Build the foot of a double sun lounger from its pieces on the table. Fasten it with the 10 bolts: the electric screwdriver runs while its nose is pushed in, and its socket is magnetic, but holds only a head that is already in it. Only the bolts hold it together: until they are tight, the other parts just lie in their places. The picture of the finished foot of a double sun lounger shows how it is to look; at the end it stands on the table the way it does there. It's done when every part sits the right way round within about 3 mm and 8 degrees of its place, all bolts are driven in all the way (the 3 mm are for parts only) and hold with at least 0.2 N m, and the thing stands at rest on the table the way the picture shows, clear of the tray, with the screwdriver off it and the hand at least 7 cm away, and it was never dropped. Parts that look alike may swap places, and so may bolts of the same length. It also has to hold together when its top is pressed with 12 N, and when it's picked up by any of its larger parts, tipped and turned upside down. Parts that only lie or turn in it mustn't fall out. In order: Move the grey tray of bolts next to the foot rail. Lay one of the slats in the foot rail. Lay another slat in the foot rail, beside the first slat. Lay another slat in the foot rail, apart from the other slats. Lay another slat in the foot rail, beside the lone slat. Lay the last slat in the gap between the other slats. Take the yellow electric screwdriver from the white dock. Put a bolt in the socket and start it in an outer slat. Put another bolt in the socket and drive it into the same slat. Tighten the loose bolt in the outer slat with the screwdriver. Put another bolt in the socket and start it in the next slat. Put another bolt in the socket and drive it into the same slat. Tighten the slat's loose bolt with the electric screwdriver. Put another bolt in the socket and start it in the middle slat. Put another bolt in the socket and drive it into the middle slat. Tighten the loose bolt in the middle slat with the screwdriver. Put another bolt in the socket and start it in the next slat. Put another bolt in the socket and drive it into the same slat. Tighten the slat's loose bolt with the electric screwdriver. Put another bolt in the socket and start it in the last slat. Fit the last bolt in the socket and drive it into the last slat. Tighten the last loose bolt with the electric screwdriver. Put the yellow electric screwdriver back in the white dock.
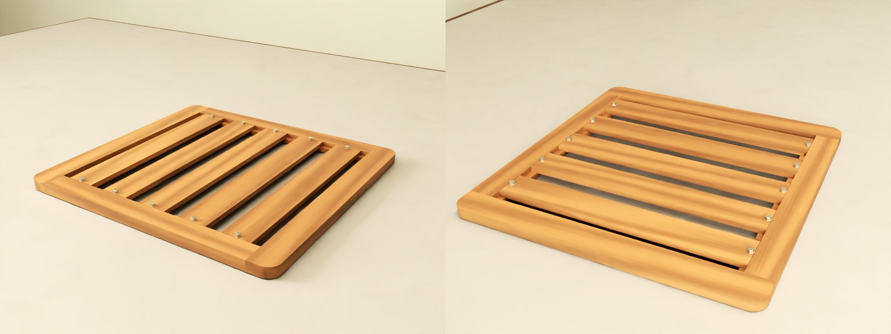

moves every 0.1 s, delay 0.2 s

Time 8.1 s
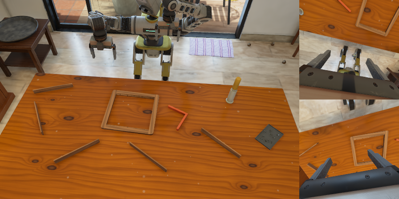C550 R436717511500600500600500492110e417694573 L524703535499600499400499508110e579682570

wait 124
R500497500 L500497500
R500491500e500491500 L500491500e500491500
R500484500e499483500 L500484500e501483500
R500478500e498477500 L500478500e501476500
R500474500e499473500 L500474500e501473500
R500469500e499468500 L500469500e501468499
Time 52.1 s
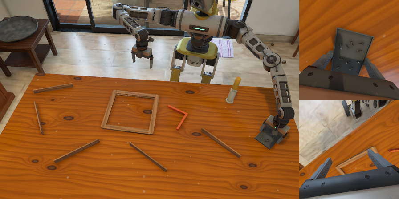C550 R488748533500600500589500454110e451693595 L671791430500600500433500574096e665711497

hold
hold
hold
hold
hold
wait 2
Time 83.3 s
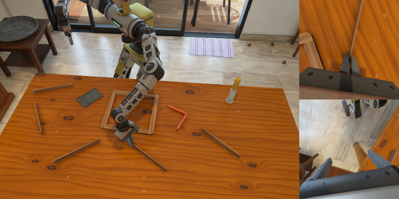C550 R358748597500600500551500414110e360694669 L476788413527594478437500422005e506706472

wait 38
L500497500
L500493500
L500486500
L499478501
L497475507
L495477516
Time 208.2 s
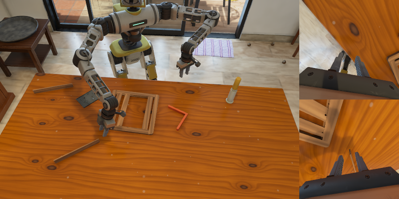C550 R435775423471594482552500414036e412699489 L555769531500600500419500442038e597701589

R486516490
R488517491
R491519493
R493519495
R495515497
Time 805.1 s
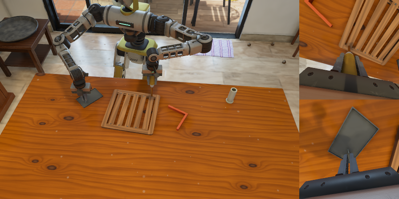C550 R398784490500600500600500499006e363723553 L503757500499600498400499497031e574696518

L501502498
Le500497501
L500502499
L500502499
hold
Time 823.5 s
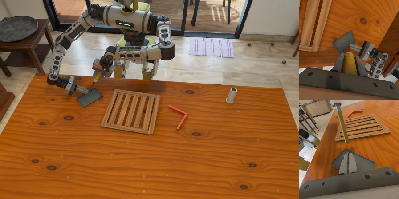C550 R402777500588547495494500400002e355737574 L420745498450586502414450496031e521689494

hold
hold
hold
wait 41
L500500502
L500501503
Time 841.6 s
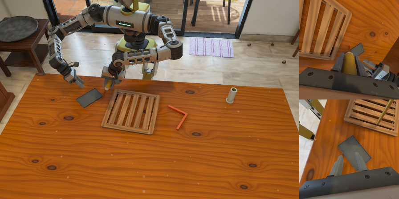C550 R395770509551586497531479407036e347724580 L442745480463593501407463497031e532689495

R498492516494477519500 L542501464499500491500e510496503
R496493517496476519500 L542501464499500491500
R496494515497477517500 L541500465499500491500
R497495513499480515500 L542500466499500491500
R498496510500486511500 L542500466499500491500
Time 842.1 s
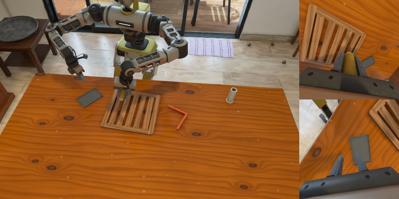C550 R393766517518598499573486433036e345719579 L464746462479598500402479497031e538688497

R499497506500492507500 L541501465499500492500
R500499503501496503500 L537503467499500492500
R500499501 L532506471499500493500
L522511481499500495500
L512514489499500497500
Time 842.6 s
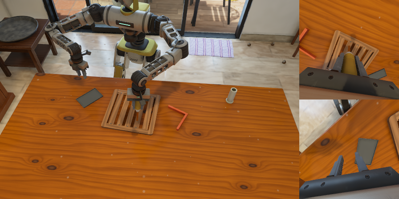C550 R392764522500600500588500452036e346717576 L486747444495600499400495497031e538689497

L504512496
L501508499
L500503500
hold
hold
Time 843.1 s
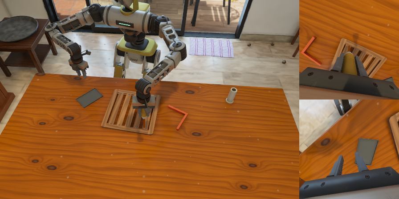C550 R392764522500600500588500453036e346717576 L493753438500600498400500498031e537692496

hold
hold
hold
hold
hold
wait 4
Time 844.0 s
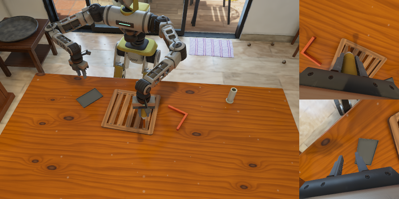C550 R392764522500600500588500452036e346717576 L492753438500600498400500497031e536692496

hold
hold
hold
hold
hold
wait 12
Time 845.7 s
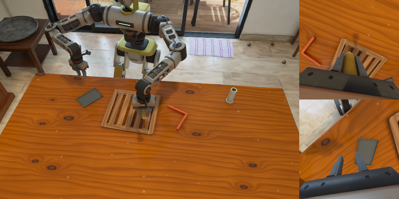C550 R392764522500600500588500452036e346717576 L492753438500600498400500497031e536692496

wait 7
L500501501
L500503502
L501505503
L501505504
L501505503
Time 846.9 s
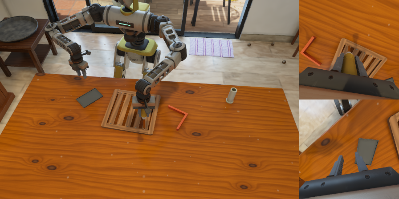C550 R392764522500600500588500452036e346717576 L492754438500600498400500497031e537693496

L500505502
L500504500
L500503500
hold
L500504500
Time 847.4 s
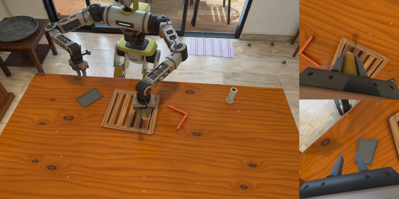C550 R392764522500600500588500452036e346717576 L493757439500600498400500497031e538694496

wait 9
L500501501
L499499502e499496500
Re499498500 L498499501
L498500498
L500500497
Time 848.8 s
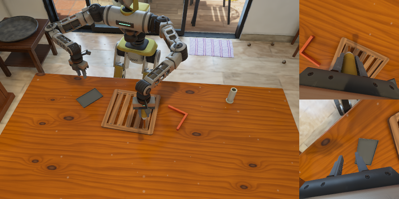C550 R392764522500600500588500452036e345717576 L492757440500600498400500497031e538693496

L502501497
L503501498
L503501501
L502501503
L501502504
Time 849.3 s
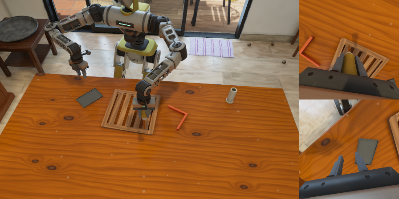C550 R392764522500600500588500452036e345717576 L493757439499600498400499498031e537693496

L499501502
R500500500 L497499500
L497498499501499500500
L499499497
L501500497500500500500
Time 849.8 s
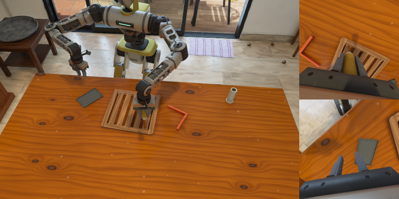C550 R392764522500600500588500452036e345717576 L493757440500600498400500497031e538693496

L503500499
L502499500
L500499501
L499500502
L499501501
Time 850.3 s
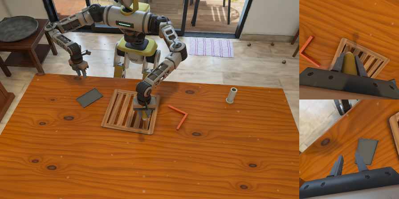C550 R392764522500600500588500452036e345717576 L493758439500600499400500497031e537693496

hold
hold
hold
hold
hold
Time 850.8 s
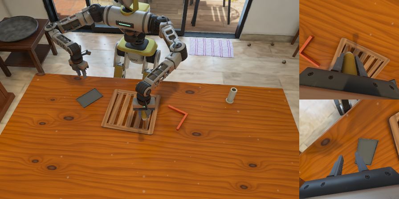C550 R392764522500600500588500452036e345717576 L493758439500600498400500497031e537693496

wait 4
L499500501
L498500501
L499500500
L500500500
L499500501
L498500502
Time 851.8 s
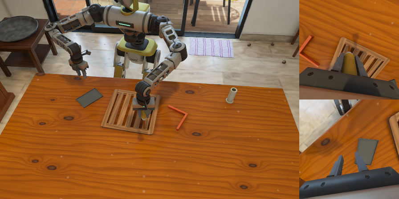C550 R392764522500600500588500452036e345717576 L492758439500600498400500497031e537693496

L499500500
L502500498
L502500500
L500500502
L498500501
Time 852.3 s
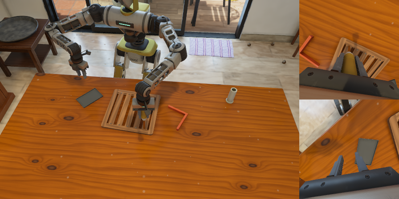C550 R392764522500600500588500452036e345717576 L492758439499600498400499497031e537693496

L497500499
L498501500
L500501501
hold
hold
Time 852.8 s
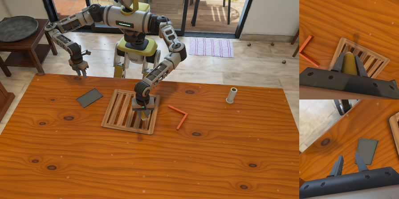C550 R392764522500600500588500452036e345717576 L492758439501600498400500497031e537693496

L500501500
hold
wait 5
L500502501
L501503501
L501504501
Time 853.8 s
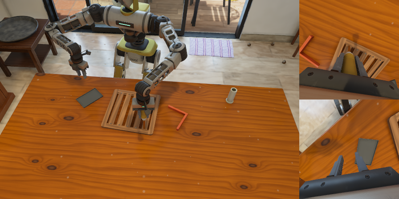C550 R392764522500600500588500452036e345717576 L492758439500600498400500497031e537693496

L501505500
L501505500
hold
hold
hold
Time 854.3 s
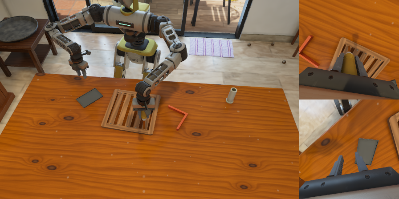C550 R392764522500600500588500452036e345717576 L492759439500600498400500497031e537694496

L501505501
hold
hold
hold
L501505501
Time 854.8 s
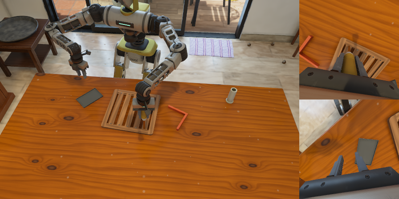C550 R392764522500600500588500452036e345717576 L492759440500600497400500497031e537694496

hold
hold
L501505501
hold
L501505502
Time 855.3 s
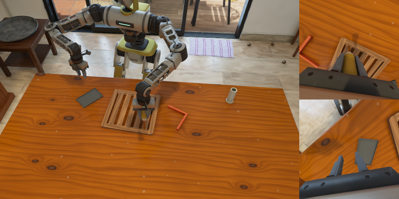C550 R392764522500600500588500452036e345717576 L492759440500600497400500497031e538694496

hold
L501505501
hold
L501506501
hold
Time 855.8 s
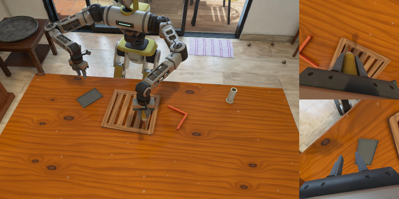C550 R392764522500600500588500452036e345717576 L492760440500600497400499497031e538694496

hold
hold
hold
hold
L501506501
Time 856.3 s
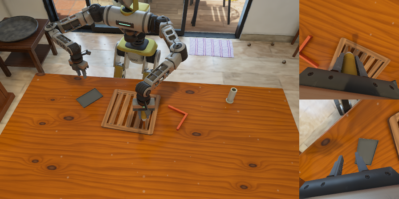C550 R392764522500600500588500452036e345717576 L492760440500600497400500497031e538694496

hold
hold
hold
hold
L502506501
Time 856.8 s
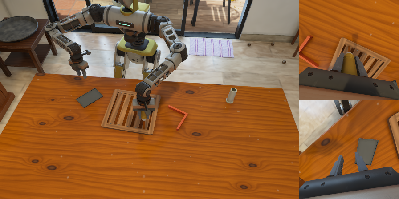C550 R392764522500600500588500452036e345717576 L492760440500600497400499497031e538694496

hold
hold
hold
L501506501
hold
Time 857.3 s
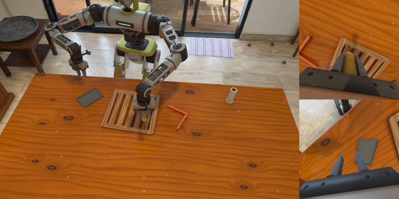C550 R392764522500600500588500452036e345717576 L492760440499600497400499497031e538694496

hold
hold
L501506501
hold
hold
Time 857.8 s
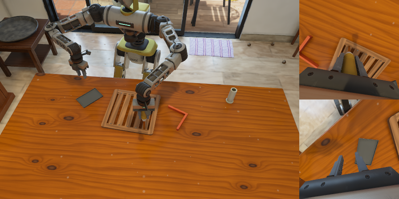C550 R392764522500600500588500452036e345717576 L492760440499600497400499497031e538694496

L501506501
hold
hold
hold
hold
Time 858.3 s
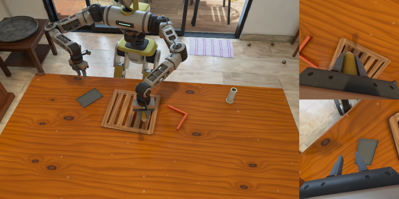C550 R392764522500600500588500452036e345717576 L492761439500600497400499497031e537694496

L501502501
L500499500
L500503501
L501509501
L501509501
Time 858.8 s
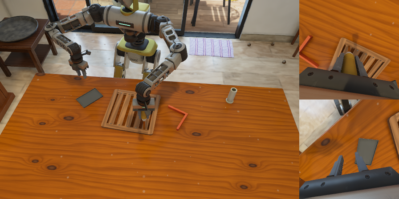C550 R392764522500600500588500452036e345717576 L492760439500600498400500497031e537694496

L501507501
hold
hold
hold
hold
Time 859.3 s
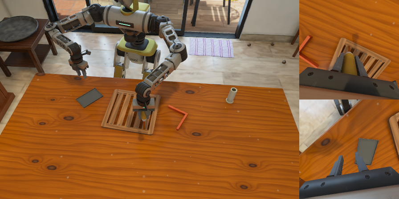C550 R392764522500600500588500452036e345717576 L492761439500600497400500497031e537695496

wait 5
L500503500
L500499501500500500500
L501498504497500500500
L502500508492500502500
L504502514487500503500
L504502517484500503500
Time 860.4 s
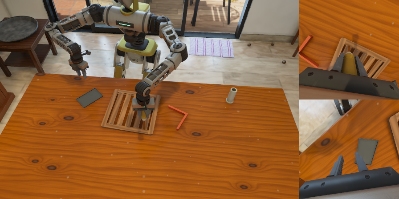C550 R392764522500600500588500452036e345717576 L492760440500600495400500497031e539694496

L504504519483500503500
L503505519483500503500
L502505518485500503500
L502504515488501503500
L501500508493501503500
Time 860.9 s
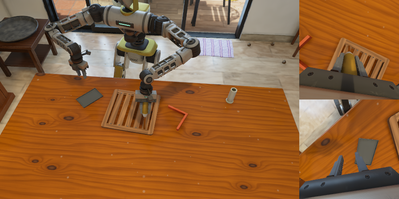C550 R392764522500600500588500452036e345717576 L494761450494592461400493498031e559693506

L500494503
L500488503501500500500
L501485508503500499500
L504485520506500499500
L506487532509500498500
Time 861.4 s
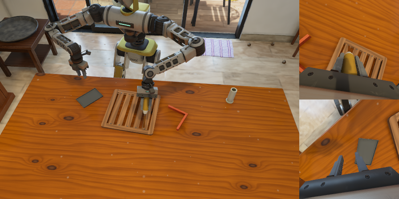C550 R392764522500600500588500452036e345717576 L494760453491589455400490500031e562693508

L508490541512500498500e510493509
L509493548514500497500
L510494550515500497500
L509494550515500497500
L508495549515500497500
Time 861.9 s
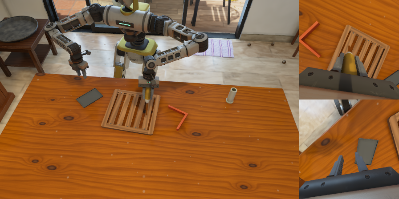C550 R392764522500600500588500452036e345716576 L497754471494595471400494498031e567690512

L508497547514500497500
L507501537511500498500e506499506
L506504526508500499500
L504505514505499499500
L502505506
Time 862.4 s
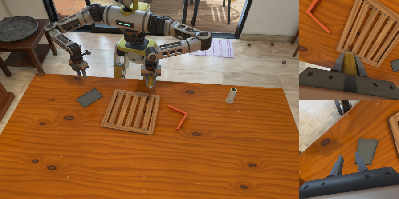C550 R392764522500600500588500452036e345716576 L501752495498600494400498497031e572690516

hold
hold
hold
hold
hold
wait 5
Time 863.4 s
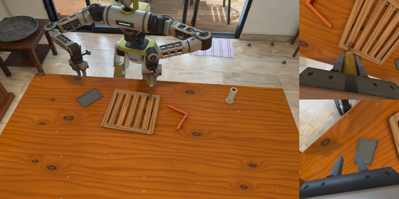C550 R392764522500600500588500452036e345716576 L502754499499600499400499496031e572691517

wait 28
L500501500
L501502500
L501503501
L502503502
L502504502
L501504501
L501504501
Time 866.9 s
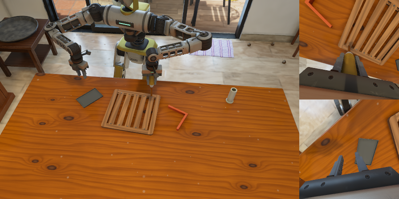C550 R392764522500600500588500452036e345716576 L503756499499600499400499496031e573691517

L501503501
L501503501
L501503501
L501503501
L501503501
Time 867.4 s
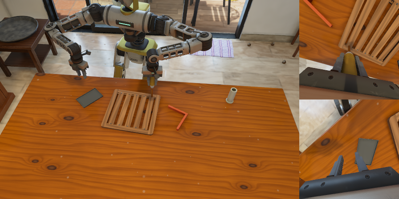C550 R392764522500600500588500452036e345716576 L503758499499600499400499497031e573692518

L501504500
L501504500
L502505500
L502506501
hold
